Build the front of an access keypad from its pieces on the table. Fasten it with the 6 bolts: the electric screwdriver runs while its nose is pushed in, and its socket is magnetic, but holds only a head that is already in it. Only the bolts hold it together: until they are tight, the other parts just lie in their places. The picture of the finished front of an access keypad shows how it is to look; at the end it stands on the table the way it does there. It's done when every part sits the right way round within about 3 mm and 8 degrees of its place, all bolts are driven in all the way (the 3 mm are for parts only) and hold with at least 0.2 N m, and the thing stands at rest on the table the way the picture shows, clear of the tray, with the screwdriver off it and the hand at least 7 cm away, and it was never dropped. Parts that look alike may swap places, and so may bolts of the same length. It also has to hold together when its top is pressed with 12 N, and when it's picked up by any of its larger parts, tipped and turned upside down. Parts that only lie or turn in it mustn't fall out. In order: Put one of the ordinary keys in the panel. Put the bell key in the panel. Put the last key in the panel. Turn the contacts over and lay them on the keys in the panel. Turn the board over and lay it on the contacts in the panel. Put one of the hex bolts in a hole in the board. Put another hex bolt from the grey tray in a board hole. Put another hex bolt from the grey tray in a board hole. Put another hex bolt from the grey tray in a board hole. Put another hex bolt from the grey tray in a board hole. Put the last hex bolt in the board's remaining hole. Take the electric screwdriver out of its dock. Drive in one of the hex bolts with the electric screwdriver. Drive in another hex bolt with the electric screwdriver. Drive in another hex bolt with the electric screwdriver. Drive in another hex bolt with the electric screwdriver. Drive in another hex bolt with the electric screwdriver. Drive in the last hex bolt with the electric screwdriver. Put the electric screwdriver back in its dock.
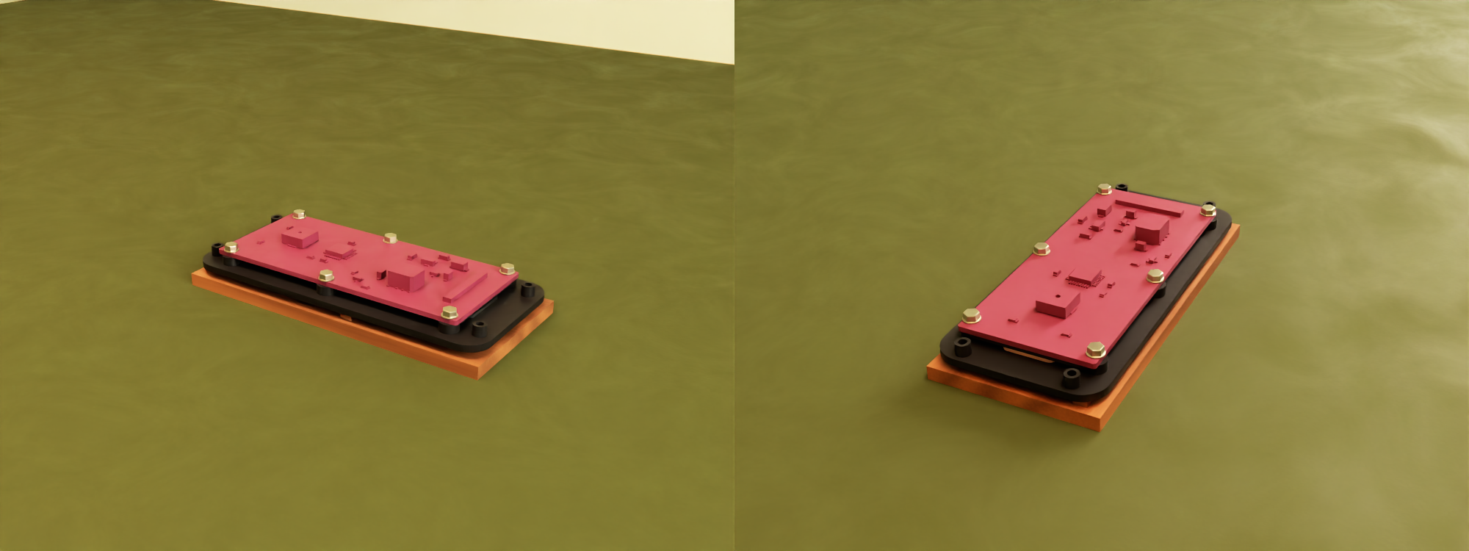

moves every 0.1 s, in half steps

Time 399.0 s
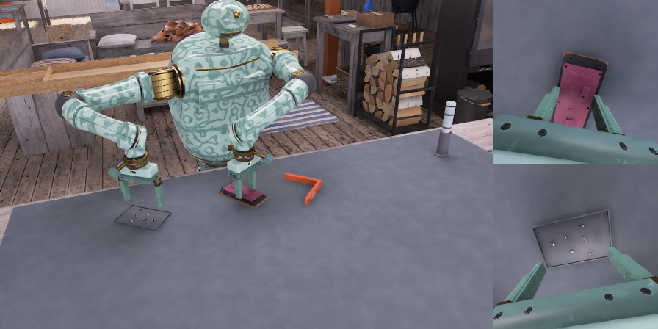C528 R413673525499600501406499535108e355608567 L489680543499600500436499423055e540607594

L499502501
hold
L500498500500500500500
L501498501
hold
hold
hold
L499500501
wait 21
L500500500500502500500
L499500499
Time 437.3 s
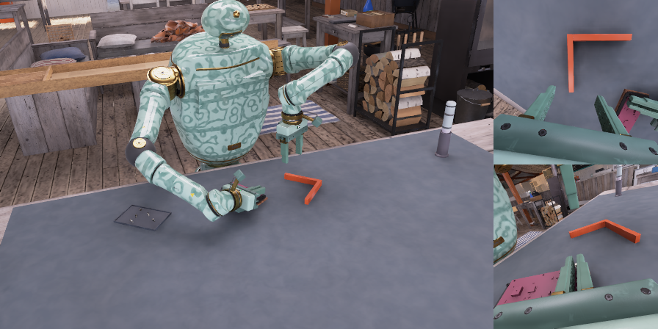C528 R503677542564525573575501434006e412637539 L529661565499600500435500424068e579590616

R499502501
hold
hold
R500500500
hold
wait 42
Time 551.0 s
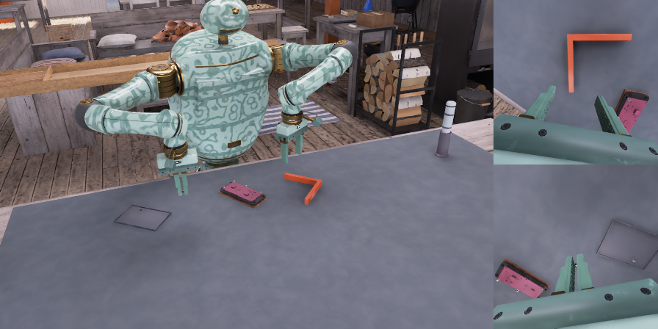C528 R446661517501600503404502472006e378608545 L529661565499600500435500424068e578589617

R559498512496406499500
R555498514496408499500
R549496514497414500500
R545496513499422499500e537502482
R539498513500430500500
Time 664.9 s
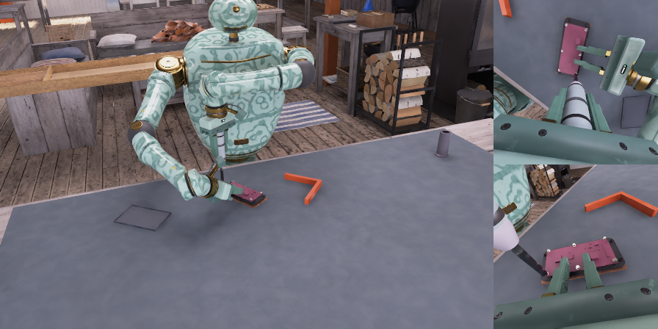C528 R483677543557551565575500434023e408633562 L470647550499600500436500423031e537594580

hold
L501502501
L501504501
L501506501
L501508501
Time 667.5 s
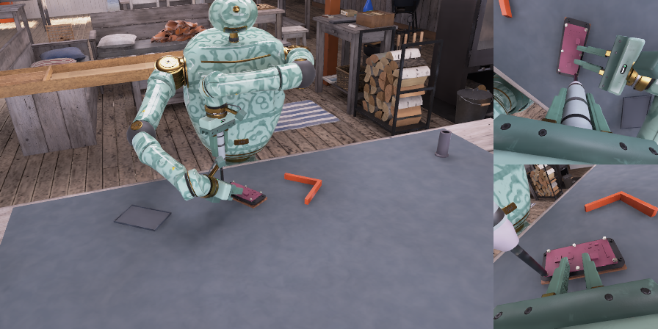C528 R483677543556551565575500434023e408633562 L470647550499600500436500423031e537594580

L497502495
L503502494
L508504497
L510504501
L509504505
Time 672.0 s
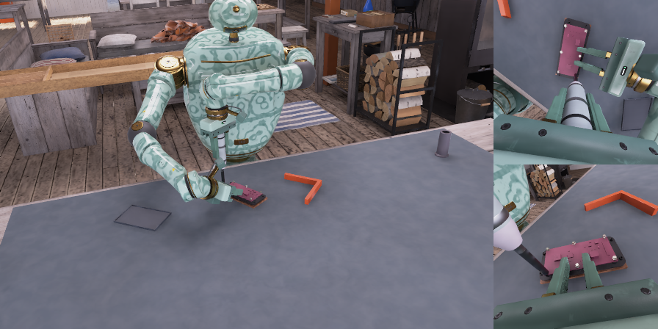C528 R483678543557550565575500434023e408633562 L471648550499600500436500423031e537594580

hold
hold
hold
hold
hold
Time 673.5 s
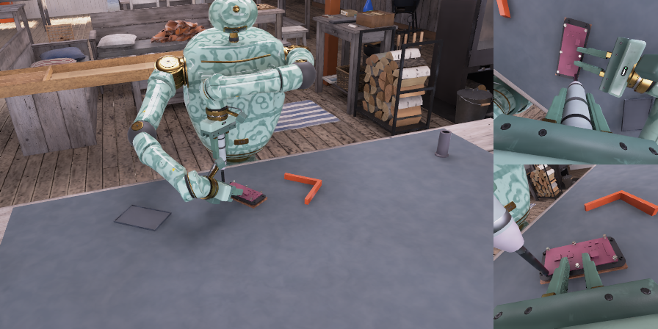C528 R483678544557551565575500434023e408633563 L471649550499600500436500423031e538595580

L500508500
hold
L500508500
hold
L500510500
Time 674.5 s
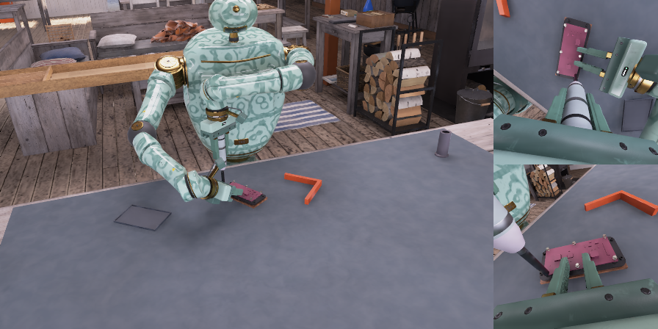C528 R483678544557551565575500434023e408633563 L471649550499600500436499423031e538595580

hold
hold
hold
L500510500
hold
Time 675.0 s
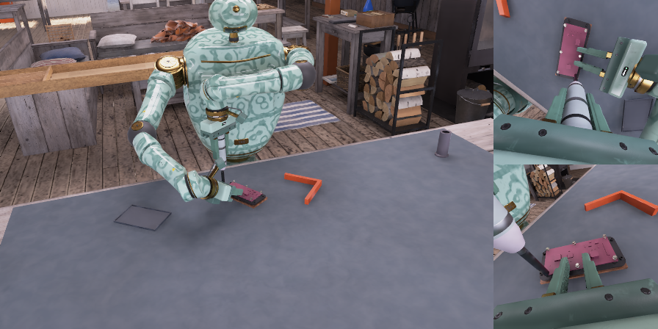C528 R483678544557551565575500434023e408633563 L471649550499600500436499423031e538595580

hold
hold
hold
Le499476501
hold
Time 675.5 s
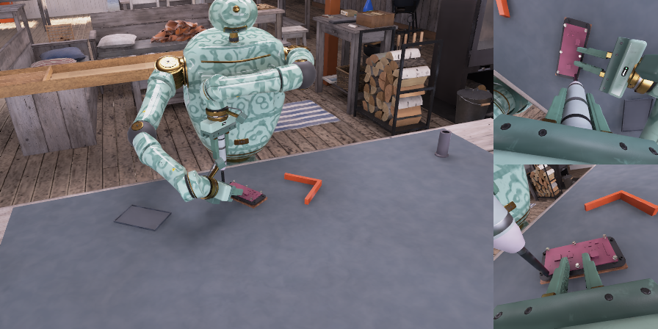C528 R483678544557551565575500434023e408634562 L471649550499600500436499423031e538593580

hold
hold
hold
hold
hold
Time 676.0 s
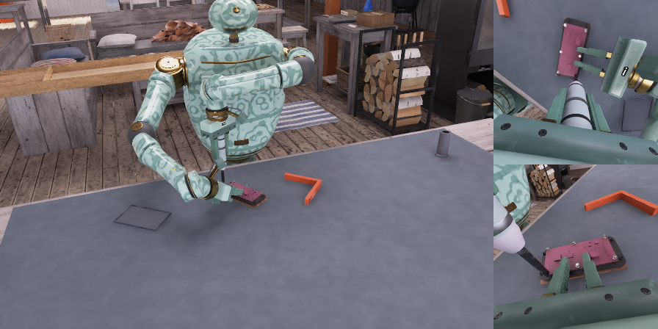C528 R483678544557551565575500434023e408634562 L471649550499600500436499423031e537591580

hold
hold
hold
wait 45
L500508500
L500496500
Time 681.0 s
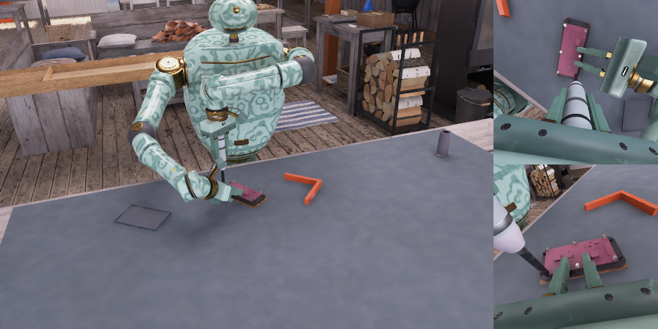C528 R483678544557551565575500434023e408634562 L471649550499600500436499423031e537591580

L501484501
L514478502
L530472505
L548478503
L561488498
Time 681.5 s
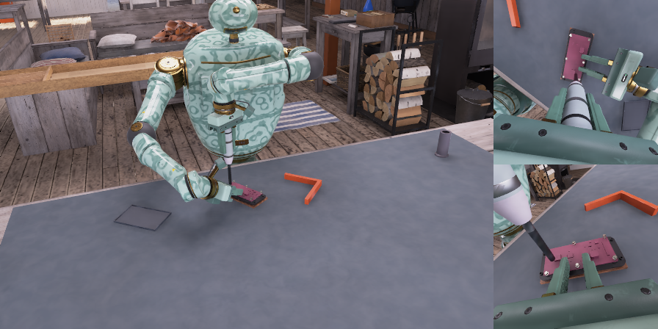C528 R483678544557550565575500434023e408634562 L478644550499600500436499423031e544588581

R500502500 L564496485
R500500500 L562498475
R500496500 L561496471
R499494501 L562492472
L560494475
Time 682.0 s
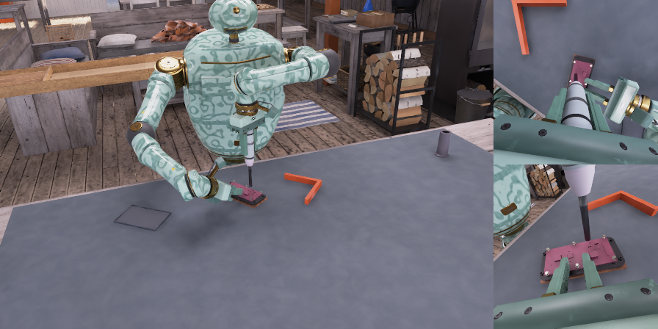C528 R483678543557551565575500434023e407634562 L495643544499600500436499423031e556587583

L555498477
R500498500 L535504485
L512508495
L501506501
hold
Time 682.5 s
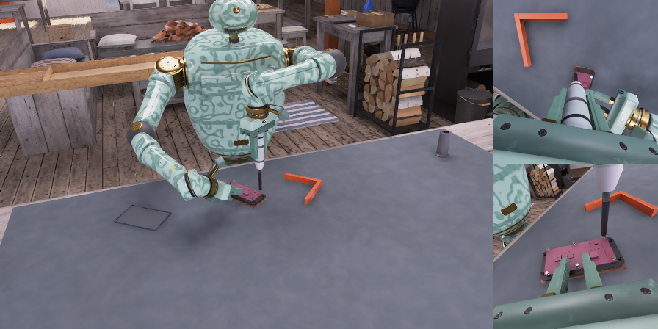C528 R483677543557551565575500434023e407633562 L501645541499600500436500423031e561588584

hold
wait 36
L500500500
R502498504 L501504501
R504498504500498500500 L503508503
L503508503
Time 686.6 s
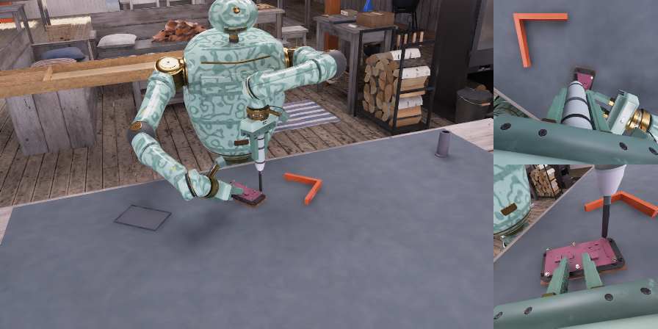C528 R483678544556551565576500435023e408633562 L502646541499600500436500423031e562589583

L501506501
hold
L500506500
L500504500
L500504497
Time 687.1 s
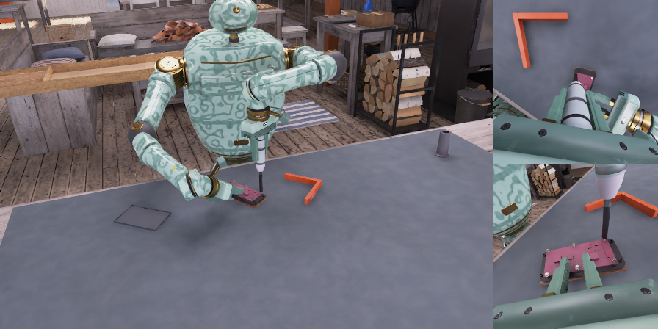C528 R483677544556551565576500435023e408633562 L502647541499600500436500423031e562589583

L500506497
L501508499
L500508500
L500510500
L500510500
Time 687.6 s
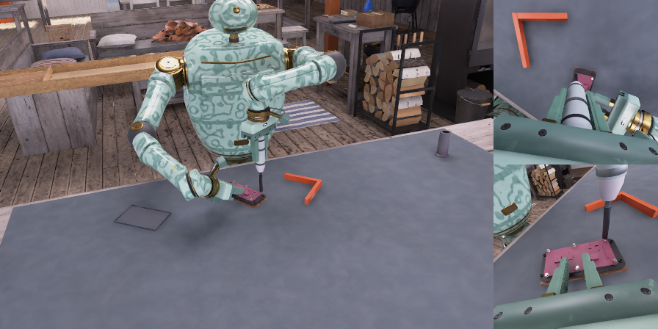C528 R483677544556551565576500435023e408633562 L502647541499600501436500423031e561589583

hold
hold
hold
hold
hold
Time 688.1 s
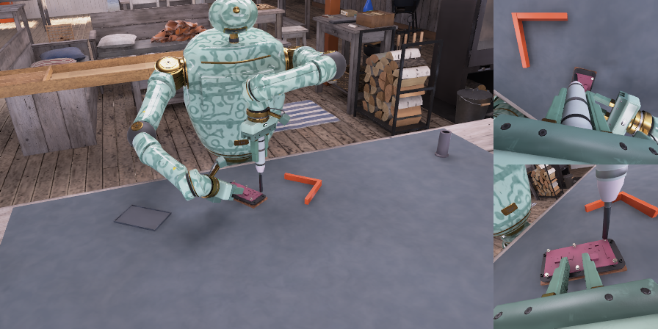C528 R483677544556551565576500435023e408633562 L502648541499600501436500423031e561589583

hold
hold
hold
hold
hold
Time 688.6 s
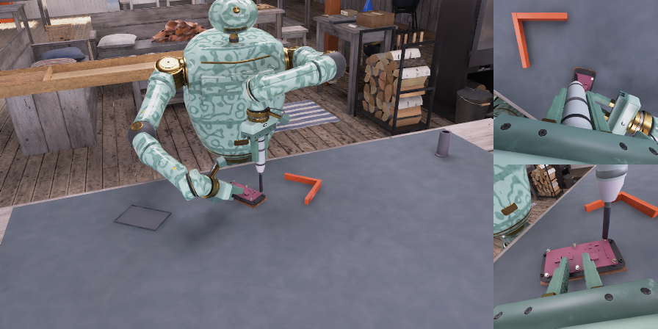C528 R483677544556551565576500435023e408633562 L502648541499600501436500423031e561589583

hold
hold
hold
L500504500
L500498500
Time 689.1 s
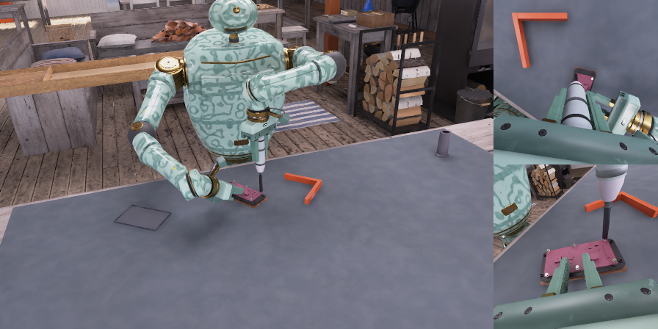C528 R483677544556551565576500435023e408633562 L502647541499600501436500423031e561589583

L501498501
L504502501
L503504505
L500504508
L496502504
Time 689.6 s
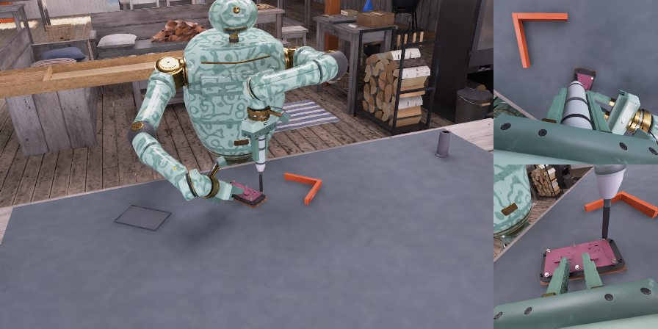C528 R483677544556551565576500435023e408633562 L502647541499600499436498423031e563589584

L493502502
L493502496
L494502495
L500502492
L502504491
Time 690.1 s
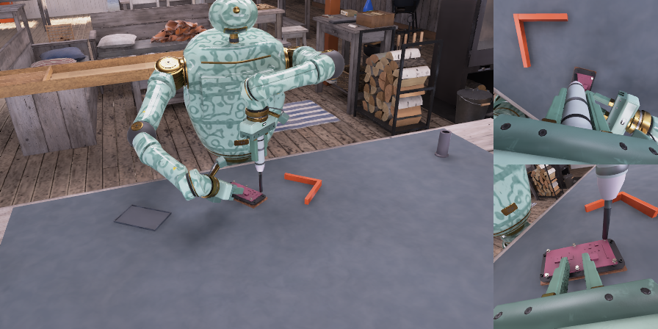C528 R483677544556551565576500435023e408633562 L501647540500600502436501423031e560589583

L505504494
L508502500
L507502504
L505504507
L500504508
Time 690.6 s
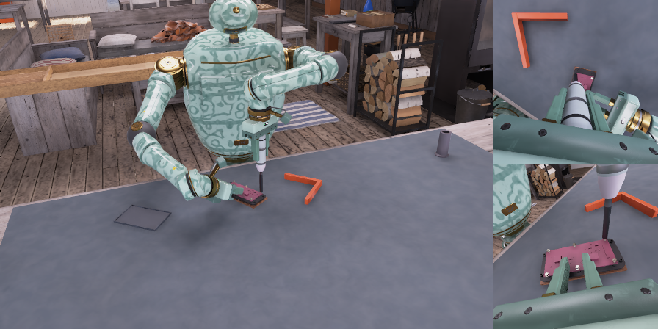C528 R483677544556551565576500435023e408633562 L502647541498600500436499423031e563589584

L496502507
L495502503
L496504499
L497502497
L500502497
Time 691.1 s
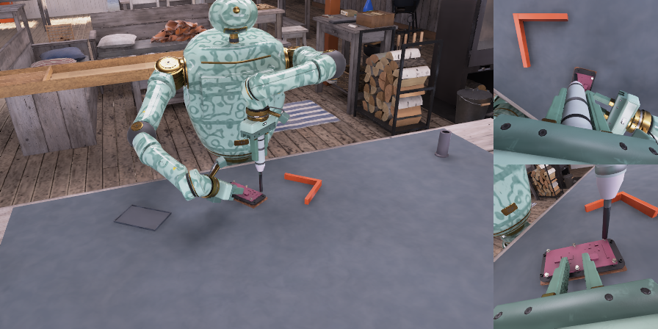C528 R483677544556551565576500435023e408633562 L502647541500600500436500423031e561589583

L501504499
L501506499
L501508499
L500508500
L500508500
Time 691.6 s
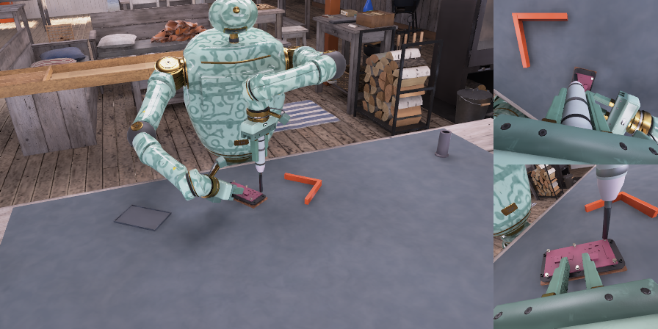C528 R483677544556551565576500435023e408633562 L502647541499600501436500423031e561589583

L500508500
hold
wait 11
R500504500
R500510500
R499512501
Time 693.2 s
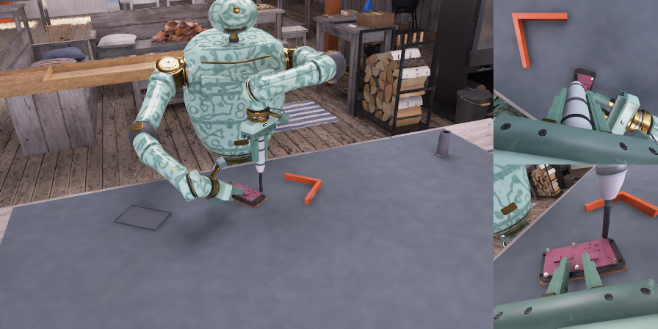C528 R483678544556551565576499435023e408634562 L502647541499600501436500423031e561589583

R499516501
L500508497
hold
R499516499499500504500
hold
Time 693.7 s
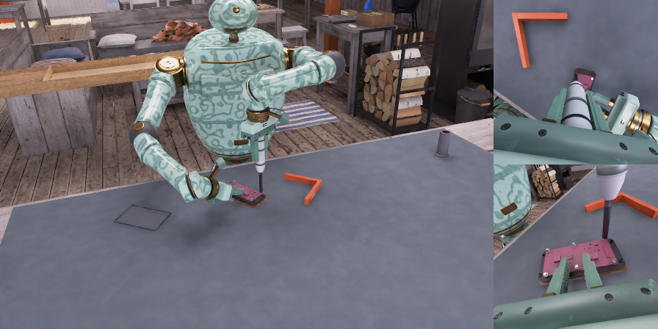C528 R484678544557550566576499435023e409634562 L502647541499600501436500423031e561589583

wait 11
L501510499
hold
L500510497
L500510497
hold
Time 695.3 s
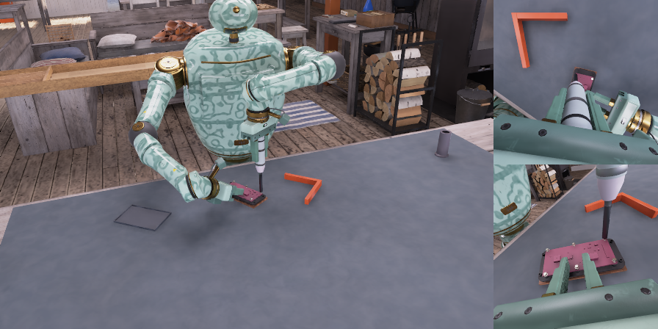C528 R484678544557550566576499435023e409634562 L502648541499600500436500423031e561590583

hold
L500512497
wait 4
L501510499
hold
hold
L500512497
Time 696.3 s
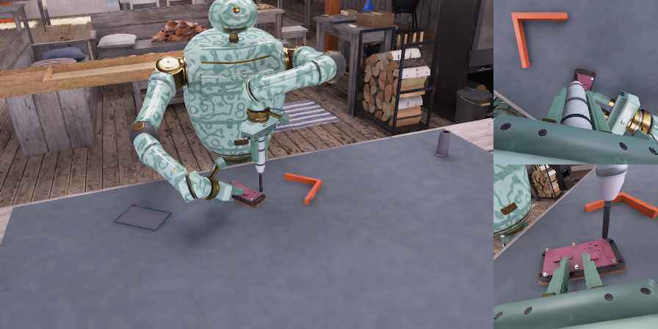C528 R484678544557550566576499435023e409634562 L502648541499600500436500423031e561590583

hold
hold
hold
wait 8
Le501498501
hold
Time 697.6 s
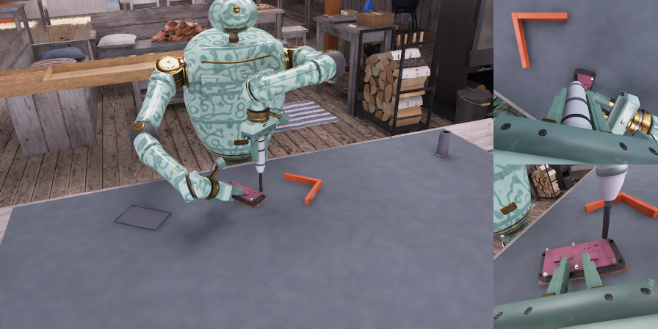C528 R484678544557550566576499435023e409634562 L502648541499600500436500423031e561589583

hold
L500510497
L501508499
L501506499
L503504500
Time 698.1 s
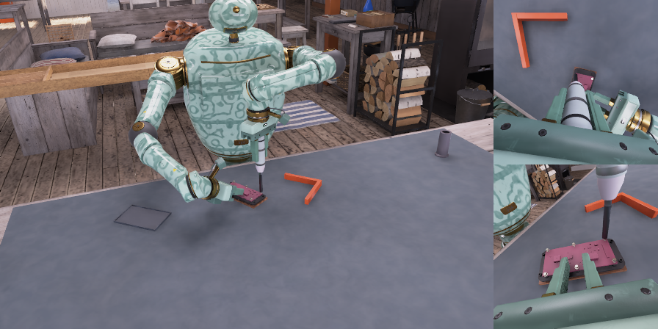C528 R484678544557550566576499435023e409634562 L502647541499600500436500423031e561588583

L503504503
L502506504
L499506504
L493504502
L491504498
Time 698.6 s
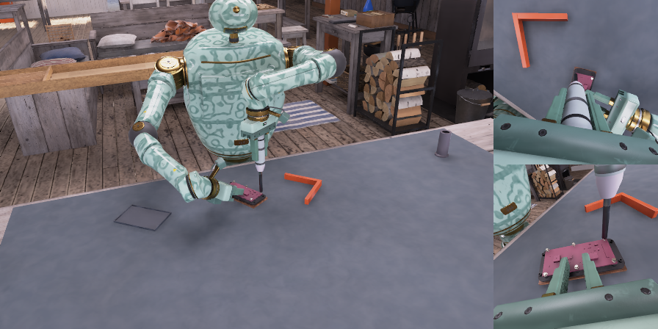C528 R484678544557550566576499435023e409634562 L501647541500600499436499423031e561588584

L494504495
L497504492
L501504490
L504504493
L507504495
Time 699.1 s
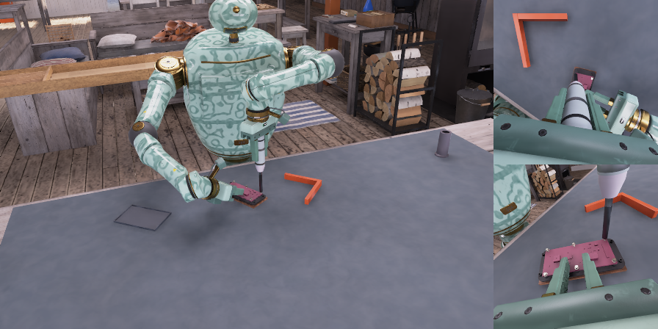C528 R484678544557550566576499435023e409634562 L502647540499600502436501423031e560588583

L508504500
L507504504
L503504505
L497504506
L496504504
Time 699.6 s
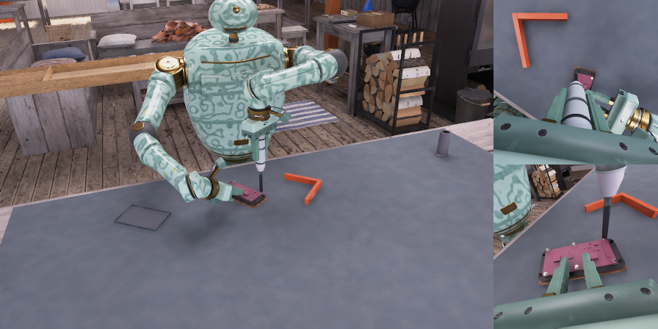C528 R484678544557550566576499435023e409634562 L502647541499600499436498423031e562588584

L494504500
L497504497
L498504496
L501504496
hold
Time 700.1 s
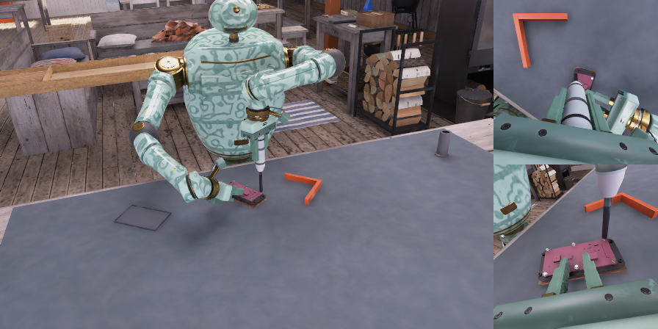C528 R484678544557550566576499435023e409634562 L502647541499600500436500423031e561588583

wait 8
L501506499
L500510497
hold
L500508497
hold
L501510499
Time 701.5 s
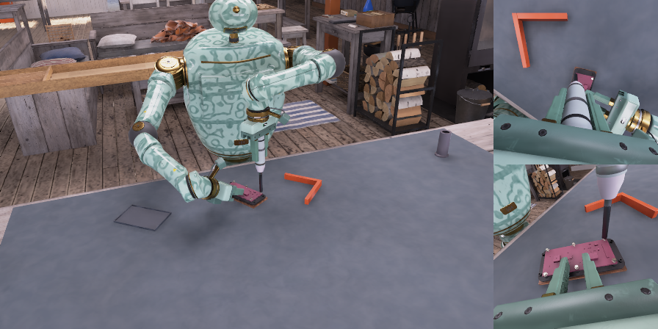C528 R484678544557550566576499435023e409634562 L502647541499600501436500423031e561588583

hold
L500510497
L500510497
hold
L501510499
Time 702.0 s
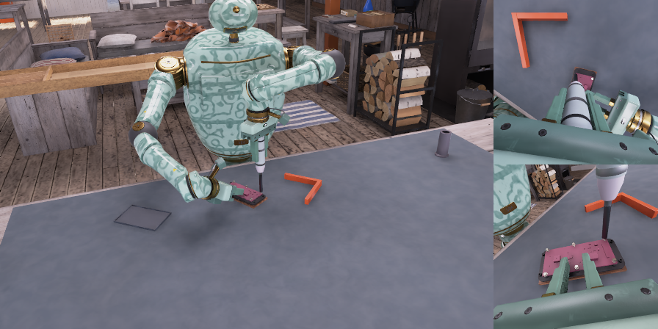C528 R484678544557550566576499435023e409634562 L502648541499600500436500423031e561588583

hold
L500512497
hold
hold
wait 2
L501510499
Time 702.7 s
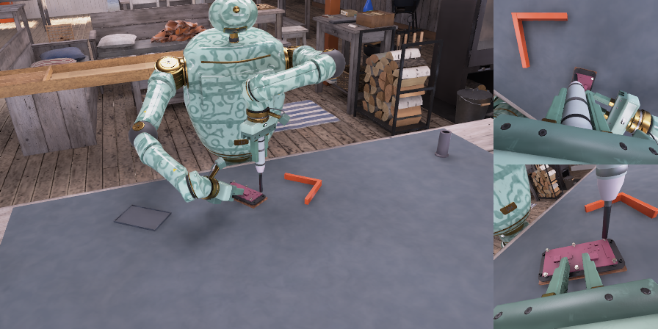C528 R484678544557550566576499435023e409634562 L502648541499600500436500423031e561588583

hold
L500512497
hold
hold
hold
L501510499
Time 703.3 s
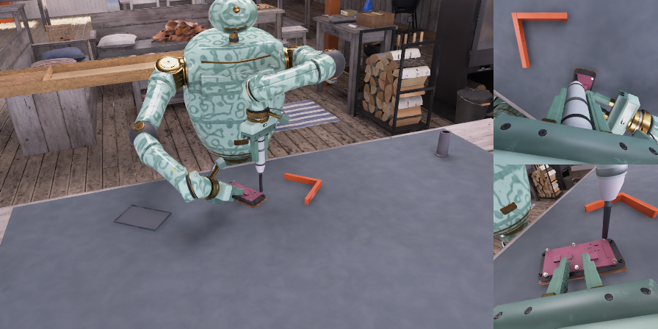C528 R484678544557550566576499435023e409634562 L502648541499600500436500423031e561588583

hold
L500512497
hold
hold
hold
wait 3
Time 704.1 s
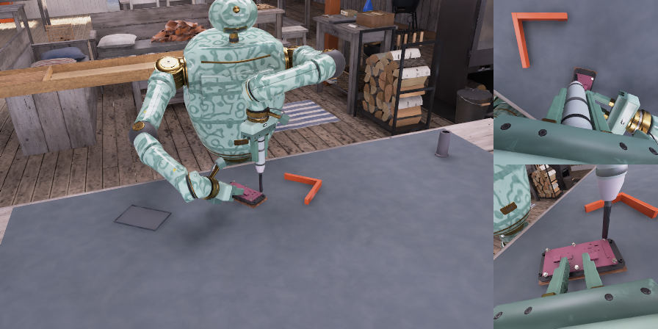C528 R484678544557550566576499435023e409634562 L502648541499600500436500423031e561588583

Le501494501
hold
hold
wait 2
L501512499
hold
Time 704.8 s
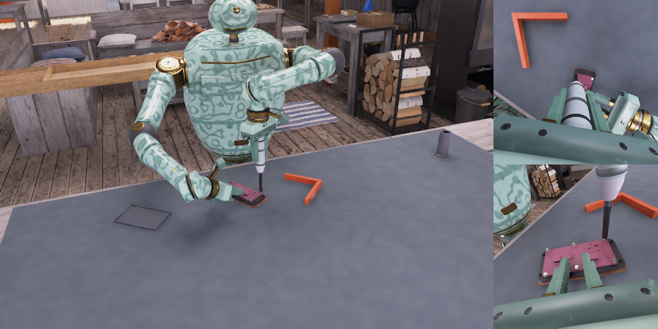C528 R484678544557550566576499435023e409634562 L502648541499600500436500423031e561587584

L503512500
L501512501
hold
L497512500
hold
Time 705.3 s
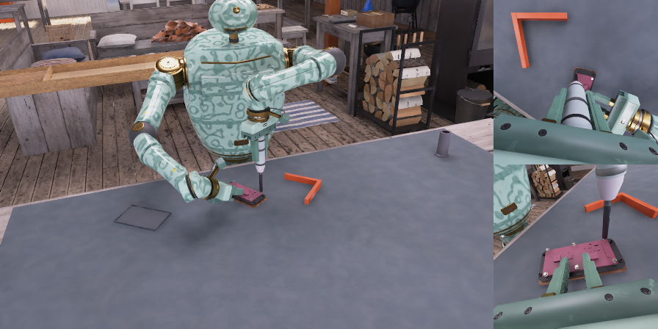C528 R484678544557550566576499435023e409634562 L502648541499600499436499423031e561587584

L497512497
R499516501 L498512496
L500512494
L501510496
L503512497
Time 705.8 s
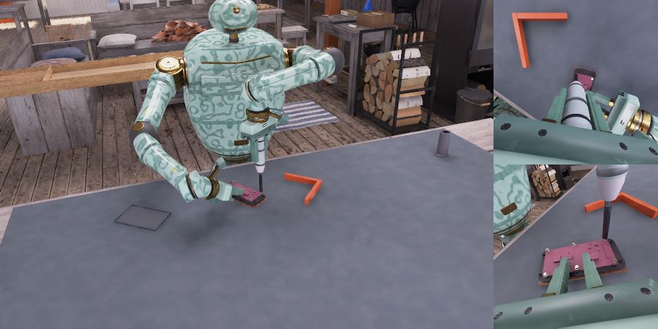C528 R484678544557550566576499435023e409634562 L502648541499600501436500423031e560587583

L504512498
hold
L503512500
L501512501
L500512503
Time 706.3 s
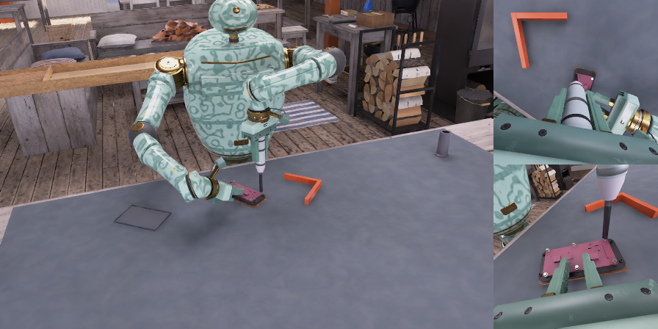C528 R484678544557550566576499435023e409634562 L502648541499600500436499423031e561587584

L497512500
L499512499
L500512497
hold
hold
